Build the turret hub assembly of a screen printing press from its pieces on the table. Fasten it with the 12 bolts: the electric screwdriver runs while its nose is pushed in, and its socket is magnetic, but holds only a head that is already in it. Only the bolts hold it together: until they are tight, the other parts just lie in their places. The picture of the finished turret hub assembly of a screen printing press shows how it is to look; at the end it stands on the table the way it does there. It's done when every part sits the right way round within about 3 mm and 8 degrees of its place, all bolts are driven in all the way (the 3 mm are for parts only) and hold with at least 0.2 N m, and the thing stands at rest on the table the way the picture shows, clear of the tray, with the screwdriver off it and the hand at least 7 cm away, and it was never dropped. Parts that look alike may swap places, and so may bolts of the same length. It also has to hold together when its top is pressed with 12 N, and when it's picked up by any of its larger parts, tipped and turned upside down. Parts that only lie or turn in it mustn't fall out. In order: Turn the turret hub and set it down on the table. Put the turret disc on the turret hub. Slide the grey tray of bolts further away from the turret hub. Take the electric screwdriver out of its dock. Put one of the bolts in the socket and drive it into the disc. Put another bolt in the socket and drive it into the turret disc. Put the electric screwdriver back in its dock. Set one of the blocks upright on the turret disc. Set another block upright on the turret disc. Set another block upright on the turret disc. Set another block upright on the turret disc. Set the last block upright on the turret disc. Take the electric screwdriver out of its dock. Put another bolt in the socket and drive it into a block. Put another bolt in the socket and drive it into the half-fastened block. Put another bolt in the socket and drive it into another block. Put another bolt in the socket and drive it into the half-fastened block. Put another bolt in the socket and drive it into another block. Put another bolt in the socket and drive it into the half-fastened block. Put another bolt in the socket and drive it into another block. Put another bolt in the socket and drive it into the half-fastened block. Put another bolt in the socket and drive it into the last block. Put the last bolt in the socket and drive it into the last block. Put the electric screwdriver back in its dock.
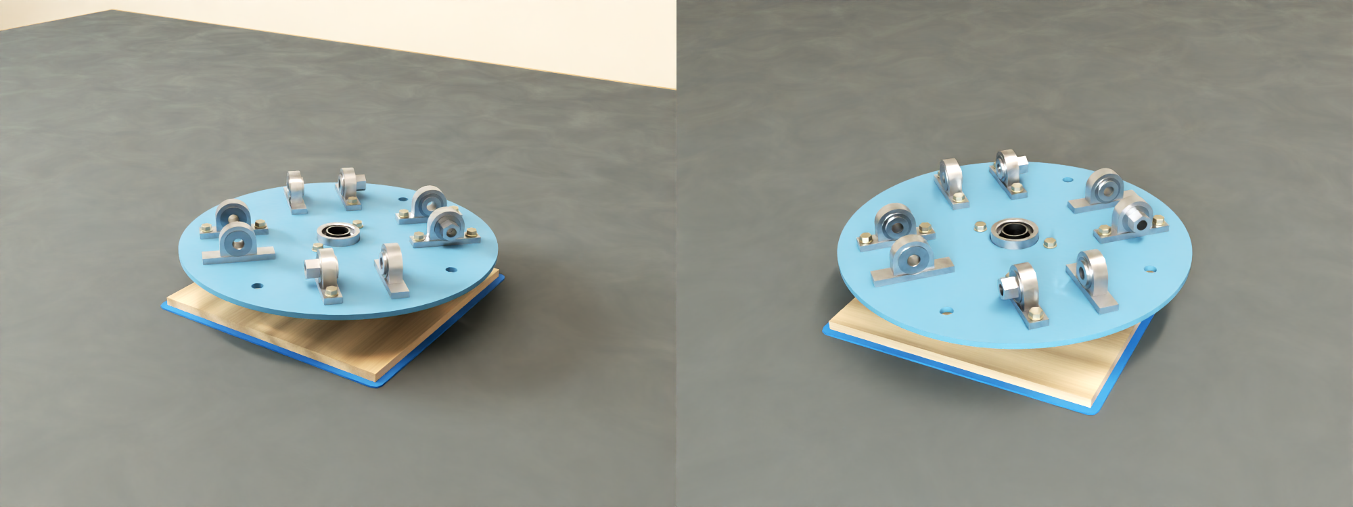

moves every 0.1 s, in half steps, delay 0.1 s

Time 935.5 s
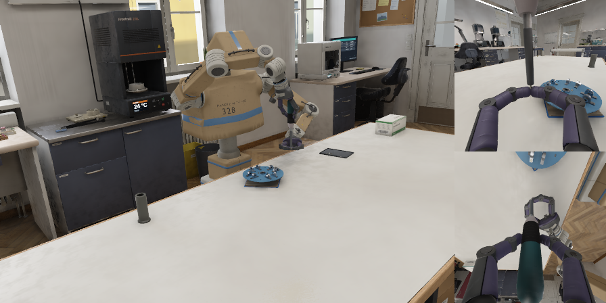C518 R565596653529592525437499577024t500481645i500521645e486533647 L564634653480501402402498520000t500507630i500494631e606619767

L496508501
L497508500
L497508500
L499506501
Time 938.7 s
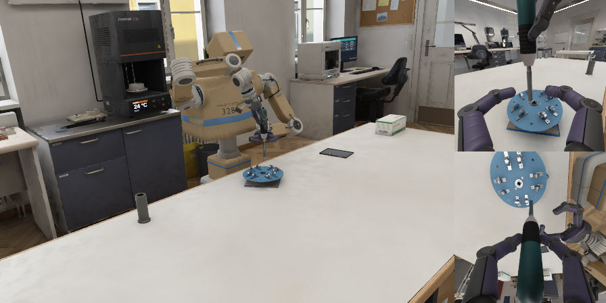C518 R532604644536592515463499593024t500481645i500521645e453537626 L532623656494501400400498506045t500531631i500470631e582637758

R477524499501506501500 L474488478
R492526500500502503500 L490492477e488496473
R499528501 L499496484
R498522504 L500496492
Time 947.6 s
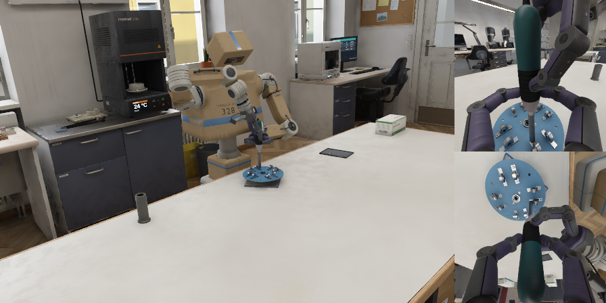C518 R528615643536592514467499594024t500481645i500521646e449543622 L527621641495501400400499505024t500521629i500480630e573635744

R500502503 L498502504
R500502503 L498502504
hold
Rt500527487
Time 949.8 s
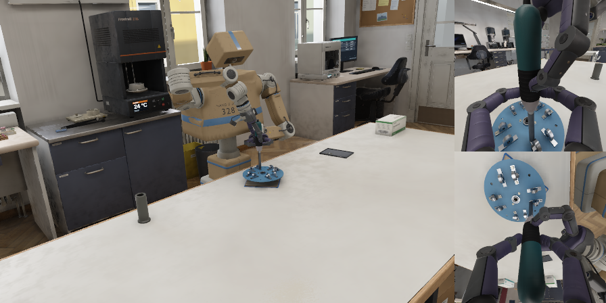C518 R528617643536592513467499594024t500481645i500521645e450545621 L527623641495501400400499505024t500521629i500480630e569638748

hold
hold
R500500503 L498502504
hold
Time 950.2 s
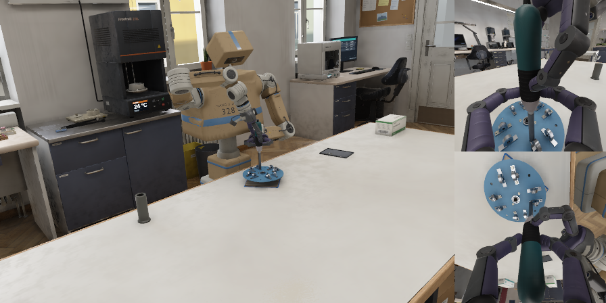C518 R528617643536592513467499594024t500481645i500521645e450545621 L527623641495501400400499505024t500521629i500480630e569638748

R501500501
L500502503
hold
R501502504
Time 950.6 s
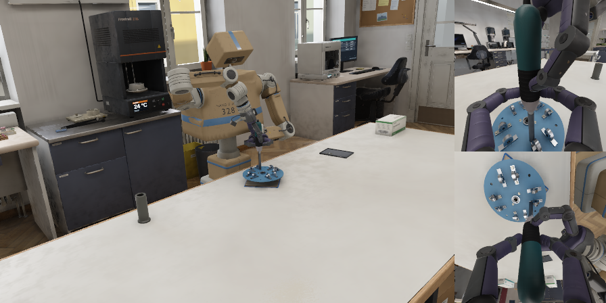C518 R528617643536593513467499594024t500481645i500521645e450546621 L527623641495501400400499505024t500521629i500480630e569638748

L500502506
R500500503
L498502504
hold
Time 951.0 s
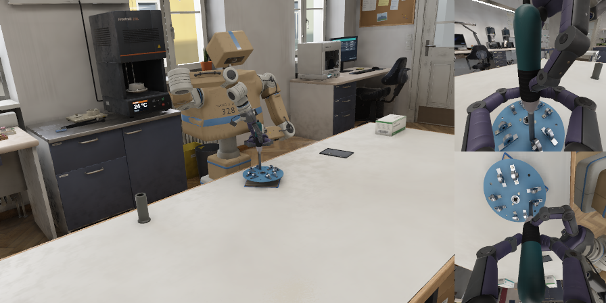C518 R528618643536592513467499594024t500481645i500521645e450546621 L527623641495501400400499505024t500521629i500480630e569638748

hold
R500502503
hold
R501500501 L498502504
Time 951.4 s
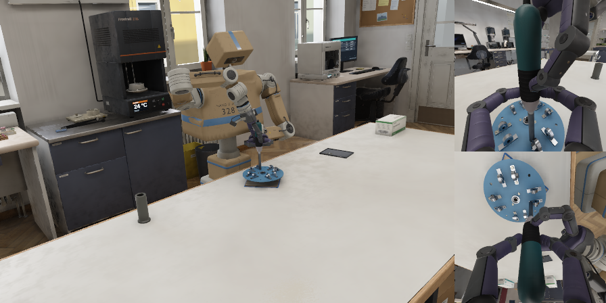C518 R528618643536592513467499594024t500481645i500521645e450546621 L527623641495501400400499505024t500521629i500480630e569638748

L500502503
hold
R500500503 L498504504i500526485
hold
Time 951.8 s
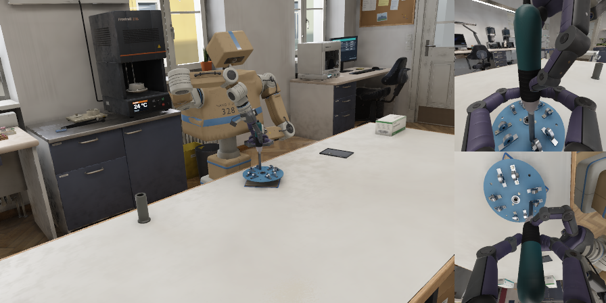C518 R528618643536592514466499594024t500481645i500521645e450546621 L527624641496501400400499504024t500521629i500480629e569638748

R500502503
R500500503 L498502504t500489495i500519491
Lt500497499i500505499
Lt500502500i500499500
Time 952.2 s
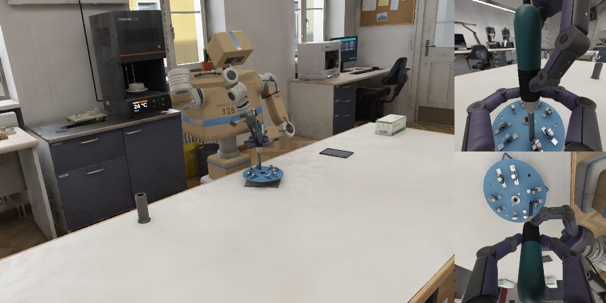C518 R528618643536592513467499594024t500481645i500521645e450546621 L527624641495501400400499505024t500521629i500480630e569638748

Lt500504500i500497500
Lt500507501i500495499
Lt500509500i500492499
Lt500506501i500492500
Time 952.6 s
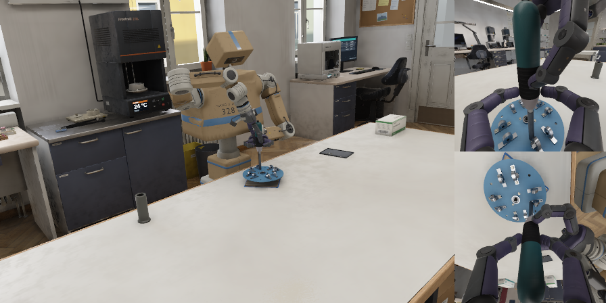C518 R528618643536592513467499594024t500481645i500521645e450546621 L527624641495501400400499505033t500525630i500476631e569639749

Lt500502500i500496500
R500500503
R500496503
R498494504
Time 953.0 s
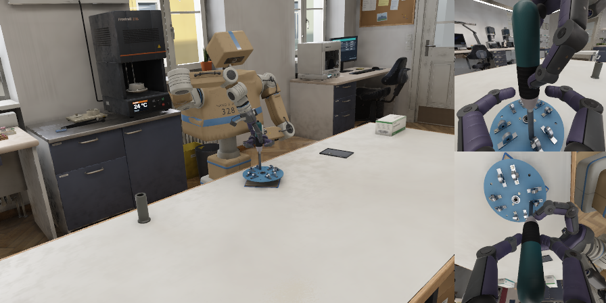C518 R528618643536592513467499594024t500481645i500521645e450546621 L527624641495501400400499505045t500531630i500469630e569639749

R500490506
R500490506
R501490504
hold
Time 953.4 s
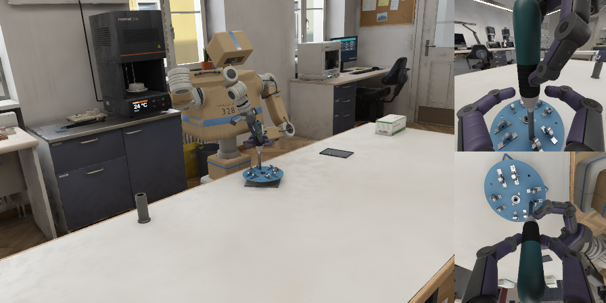C518 R528617643535593513467499594024t500481645i500521646e450545621 L527624641495501400400499505044t500530630i500469630e569639749

hold
hold
hold
hold
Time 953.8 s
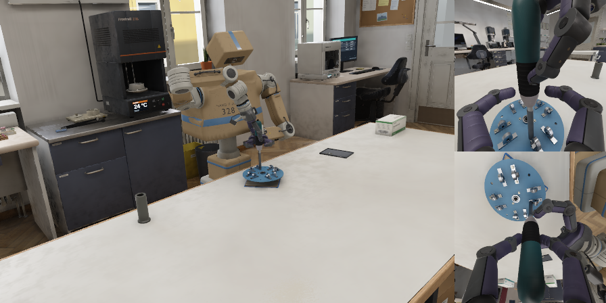C518 R528616643536593513467499594024t500481645i500521645e450545621 L527624641495501400400499505044t500530630i500469630e569639749

hold
hold
hold
hold
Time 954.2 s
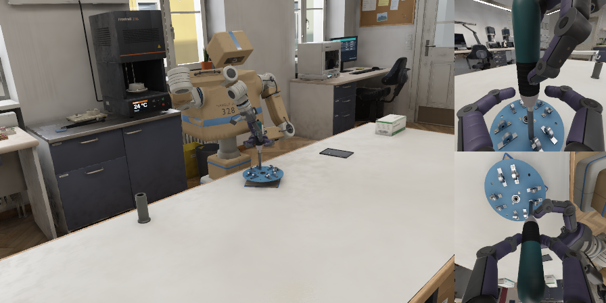C518 R528616643536593513467499594024t500481645i500521645e450545621 L527624641495501400400499505044t500530630i500469630e569639749

hold
hold
hold
hold
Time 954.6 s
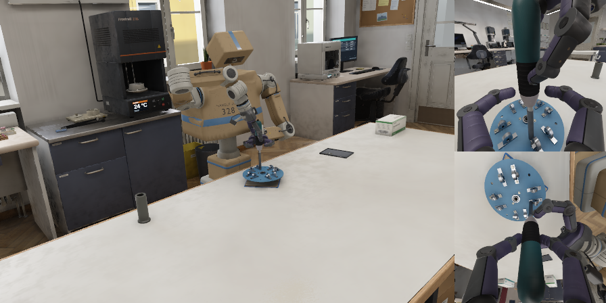C518 R528616643536593513467499594024t500481645i500521645e450545621 L527624641495501400400499505044t500530630i500469630e569639749

hold
hold
hold
hold
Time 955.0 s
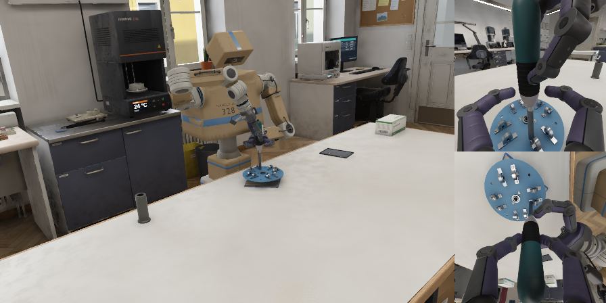C518 R528616643536593513467499594024t500481645i500521645e450545621 L527624641495501400400499505044t500530630i500469630e569639749

hold
hold
hold
hold
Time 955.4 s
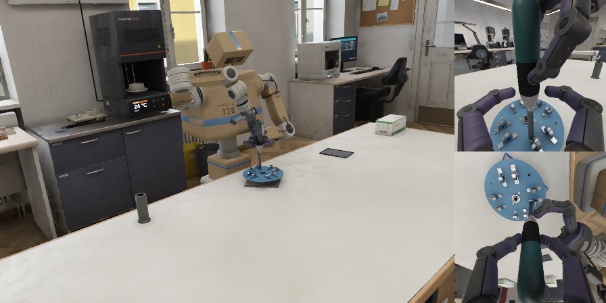C518 R528616643536593513467499594024t500481645i500521645e450545621 L527624641495501400400499505044t500530630i500469630e569639749

hold
hold
hold
hold
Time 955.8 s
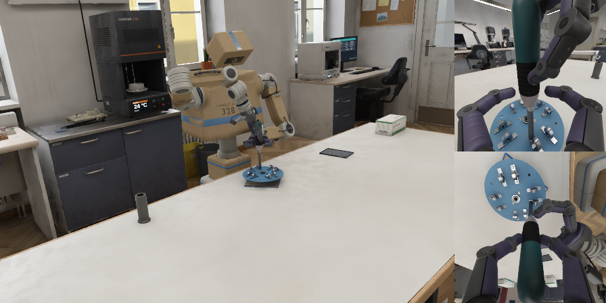C518 R528616643536593513467499594024t500481645i500521645e450545621 L527624641495501400400499505044t500530630i500469630e569639749

hold
hold
hold
hold
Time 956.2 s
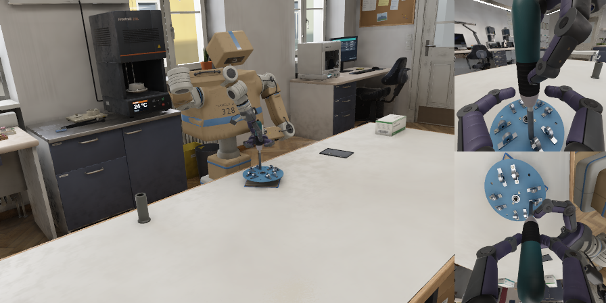C518 R528616643536593513467499594024t500481645i500521645e450545621 L527624641495501400400499505044t500530630i500469630e569639749

hold
hold
hold
hold
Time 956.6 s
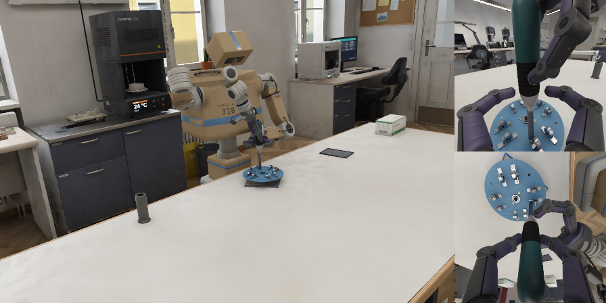C518 R528616643536593513467499594024t500481645i500521645e450545621 L527624641495501400400499505044t500530630i500469630e569639749

hold
L502498514
L503500535
L509500557499500493500t500493500i500505500
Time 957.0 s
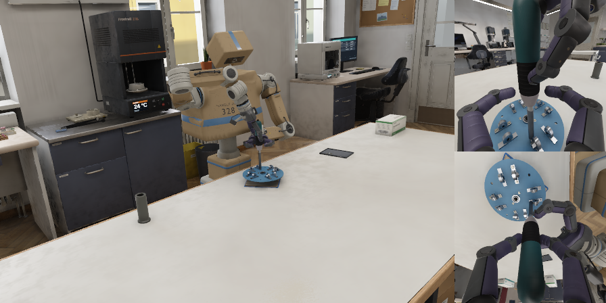C518 R528616643536593513467499594024t500481645i500521645e450545621 L527624642495501400400499505044t500530630i500469630e569639749

L521500570497500476500e534504545
L533500565497500456500t500494500
L548498549500502435500i500504501
L553498533499504422500i500504501
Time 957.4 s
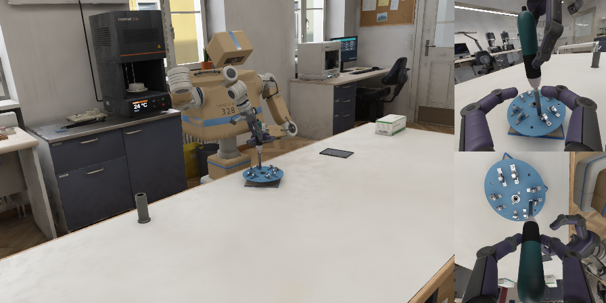C518 R528616643536592513467499594024t500481645i500521645e450545621 L531625655495501400401516505034t500524630i500474630e575640759

L557498529498504418500t500503500i500505500e574464521
L558496528499504419500t500504500i500505500
L556496528499504419500i500505500
L556496528499504419500i500505500
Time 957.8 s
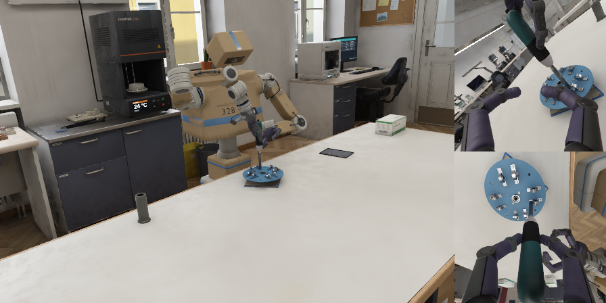C518 R528616643536593513467499594024t500481645i500521645e450545621 L543626662494505400428569507030t500525630i500479631e591633765

L560496529499504419500i500505500
L562498532502506419500i500505500e565440538
L568500535506510421500i500505500
L572502537510512423500i500505500
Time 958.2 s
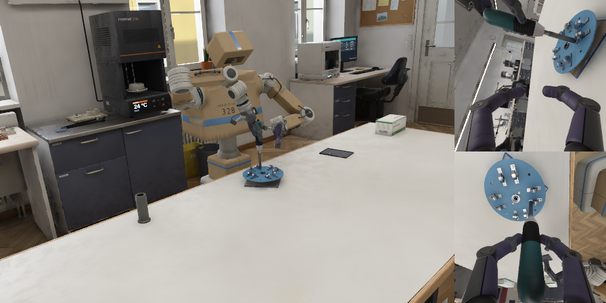C518 R528616643536593513467499594024t500481645i500521645e450545621 L556626668495509401481598510026t500527630i500485631e603623773

L578504537513514420500i500505500
L579504536514516421500i500505500
L581502537519520423500i500505500
L562502532517516438500i500505500
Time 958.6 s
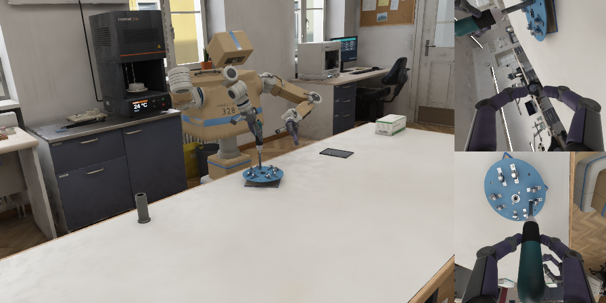C518 R528616643535593513467499594024t500481645i500521645e450545621 L573628676494521403540590517020t500527630i500490631e615604786

L532500517510508469500t500493499i500503498
L507498505t500487496i500510493
Lt500482492i500518486
L497498500t500482491i500522483
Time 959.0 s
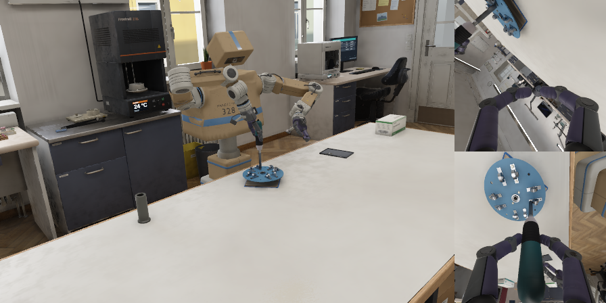C518 R528616643535593513467499594024t500481645i500521645e450545621 L582629680494531405564574519008t500520629i500496629e618594792

Lt500486494i500517488
L510500507505506485500i500518487
L539504521516518458500t500487494
L561508531525526439500t500486492i500519484
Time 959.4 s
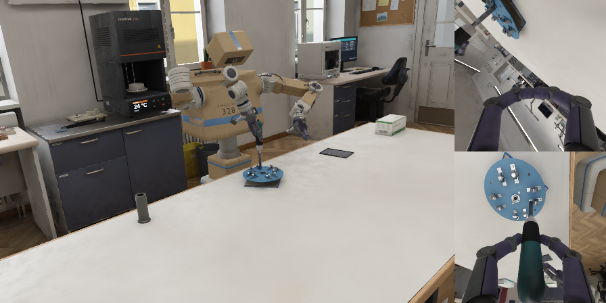C518 R528616643535593513467499594024t500481645i500521645e450545621 L583629680493532406568571519000t500512627i500501627e618593793

L572510537530532432500t500486492
L572512537534538433500t500486492e504444507
L569512534536540439500
L565514529540544444500
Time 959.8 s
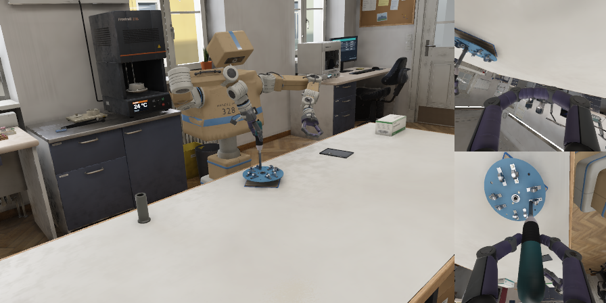C518 R528616643535593513467499594024t500481645i500521645e450545621 L598632688493554416596528510000t500511627i500501628e619580798

R496496501 L563516529543548446500t500486491
L557516529546550452500
L549516526548552458500
L540518523550554462500e508454403
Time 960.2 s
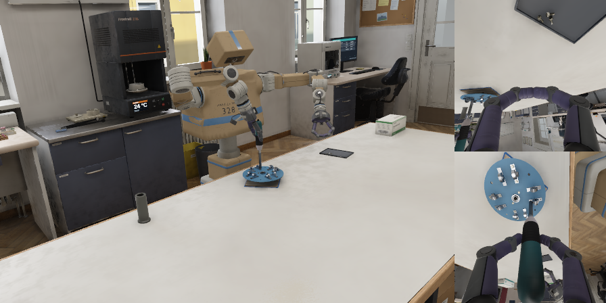C518 R528616643535593513467499594024t500481645i500521645e450545621 L612637695493579438597491478000t500511628i500500628e621573791

Re504502502 L529522517551556469500
L521524514552556477500e491458378
L511526512550550481500e479454377
L510522507543544485500e469452384
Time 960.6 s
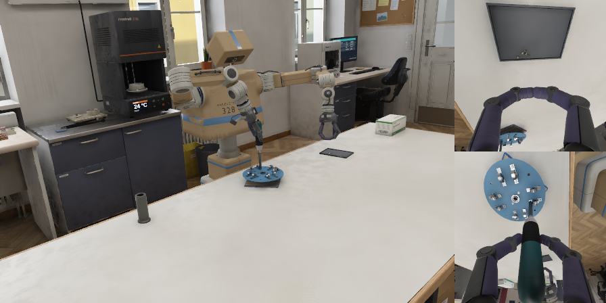C518 R528616643535593513467499594024t500481645i500521645e450545621 L620643700494596473577487437000t500511628i500500628e621565771

L504536507533534489500
L503542506523522492500
L501542504512512495500
L498536504
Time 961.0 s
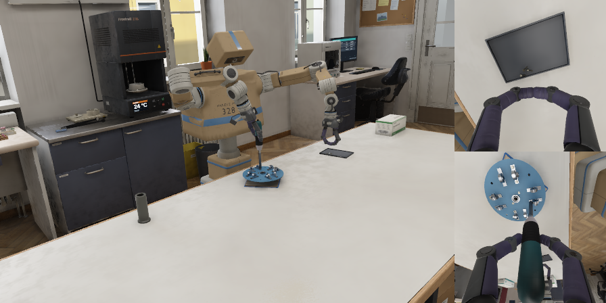C518 R528616643535593513467499594024t500481645i500521645e450545621 L622650701498600499557500418000t500511628i500500628e616561753

L497524503
L497514503
hold
hold
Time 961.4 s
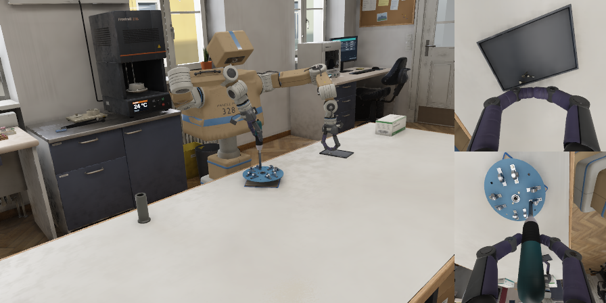C518 R528616643535593513467499594024t500481645i500521645e450545621 L622656702499600500555501417000t500511628i500500628e616564751

hold
hold
hold
hold
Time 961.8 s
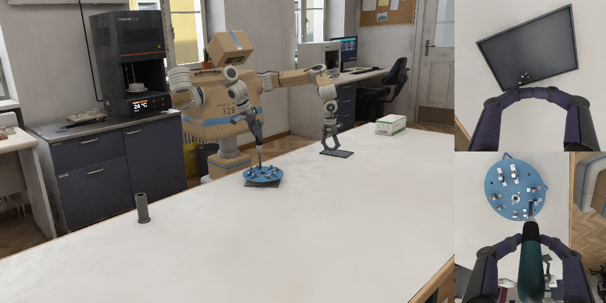C518 R528616643535593513467499594024t500481645i500521645e450545621 L622656702499600500556500417000t500511628i500500628e616564751

hold
hold
hold
hold
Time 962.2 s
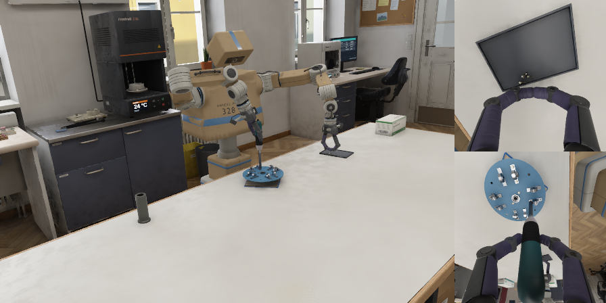C518 R528616643535593513467499594024t500481645i500521645e450545621 L622656702499600500556500417000t500511628i500500628e616564751

hold
hold
hold
hold
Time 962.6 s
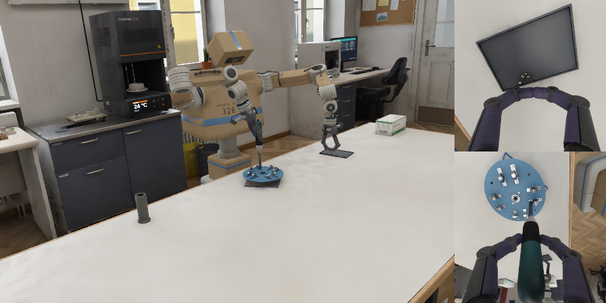C518 R528616643535593513467499594024t500481645i500521645e450545621 L622656702499600500556500417000t500511628i500500628e616564751

hold
hold
hold
hold
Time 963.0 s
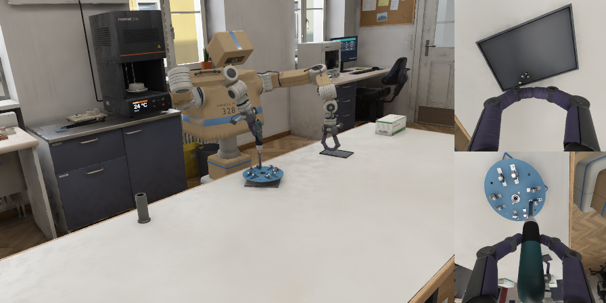C518 R528616643535593513467499594024t500481645i500521645e450545621 L622656702499600500556500417000t500511628i500500628e616564751

hold
hold
hold
hold
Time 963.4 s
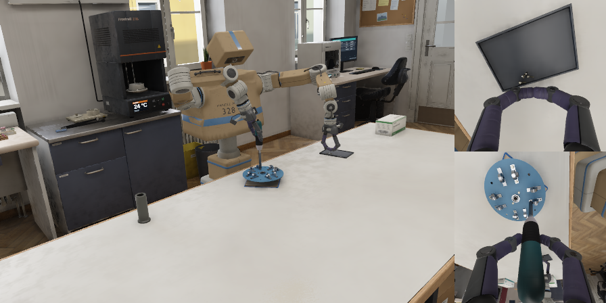C518 R528616643535593513467499594024t500481645i500521645e450545621 L622656702499600500556500417000t500511628i500500628e616564751

hold
hold
hold
hold
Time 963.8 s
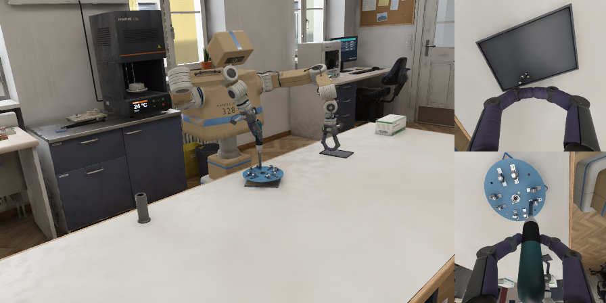C518 R528616643535593513467499594024t500481645i500521645e450545621 L622656702499600500556500417000t500511628i500500628e616564751

hold
hold
hold
hold
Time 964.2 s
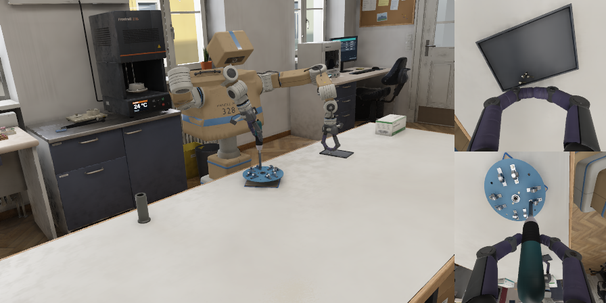C518 R528616643535593513467499594024t500481645i500521645e450545621 L622656702499600500556500417000t500511628i500500628e616564751

hold
hold
hold
hold
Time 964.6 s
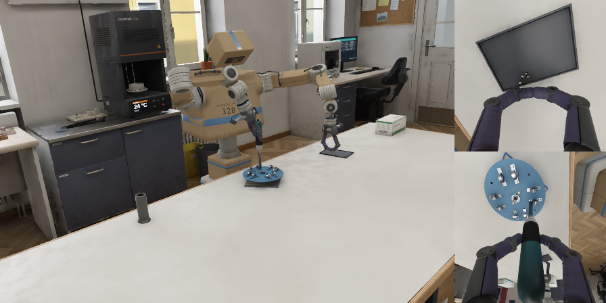C518 R528616643535593513467499594024t500481645i500521645e450545621 L622656702499600500556500417000t500511628i500500628e616564751

hold
hold
L499502501t500489494i500516487
L500512500500498500500t500491496i500513491
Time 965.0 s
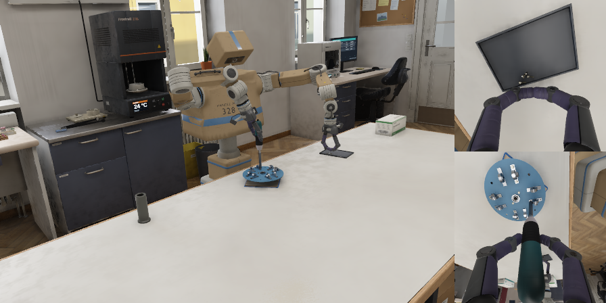C518 R528616643535593513467499594024t500481645i500521645e450545621 L622656702499600500556500417000t500511628i500500628e616564751

L501518499t500493497i500510493e496508490
Re504500502 L500514500t500494497i500508494
L501508501t500495497i500507494
L504504502i500506495
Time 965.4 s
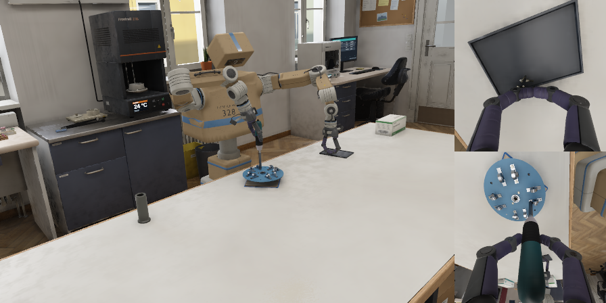C518 R528616643535593513467499594024t500481645i500521645e450545621 L622660702499600500556501417000t500511629i500500629e616565750

L504508507t500496498i500506496
L507500507i500506496
L508498509
L508496509i500505497
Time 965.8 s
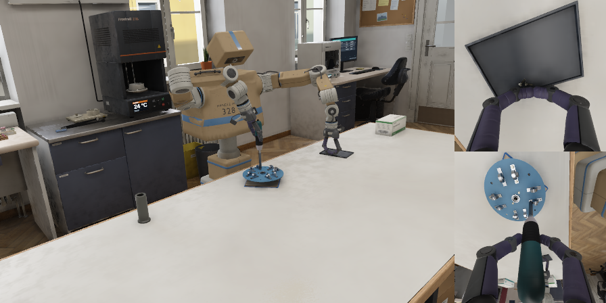C518 R528616643535593513467499594024t500481645i500521645e450545621 L624661702499600500556501417000t500511629i500500629e616565750

L507496507
L507498507t500497498
L507498507499500501500i500505497
L507498507
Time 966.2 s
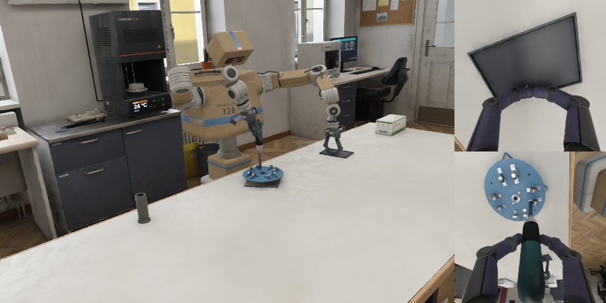C518 R528616643535593513467499594024t500481645i500521645e450545621 L626661703499600500556500417000t500511629i500499629e617565751

L508496506
L508496506
L507496507
L507498507
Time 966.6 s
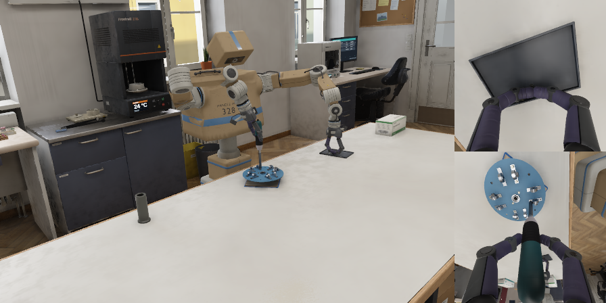C518 R528616643535593513467499594024t500481645i500521645e450545621 L628661705498600499556500417000t500512629i500499629e617566752

L508498509
L508498509
L508498509
L508496509
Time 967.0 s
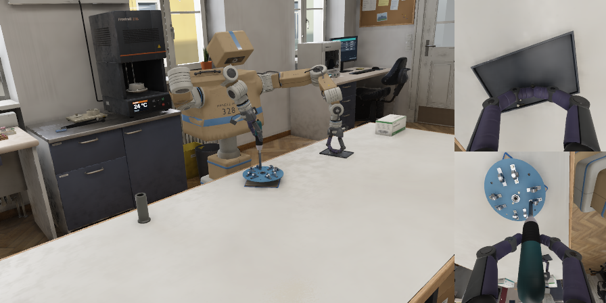C518 R528616643535593513467499594024t500481645i500521645e450545621 L630661706499600499556500417000t500512629i500499629e617566753

Rt500528486 L508496509
L507496507
L504494507t500497499i500503498
L501486504t500498500i500498500
